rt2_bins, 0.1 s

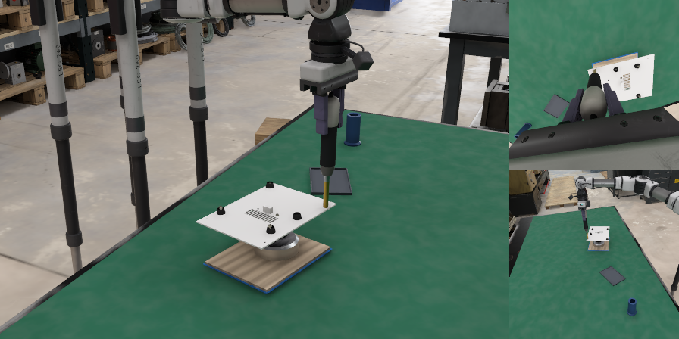R 755 -396 273, 3 2 -100, -25 -97 -3, 34. Base. Camera 1157 -1436 670, -43 81 -40, 88 47 -1

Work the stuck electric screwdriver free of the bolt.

0 128 128 128 128 128 128 199 128 128 128
